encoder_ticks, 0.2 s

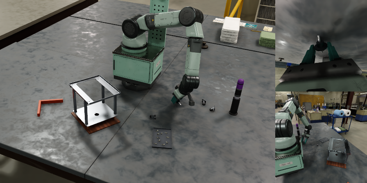R joints -81 64 -24 103 41 58 147, 121 299 40, -42 -36 -83, 83 -52 -19, 42. Camera 1627 649 1026, -79 -31 -53, -39 92 4
1129,2777,1779,3223,2512,2706,3721,42

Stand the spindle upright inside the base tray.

1167,2739,1794,3247,2504,2669,3619,32
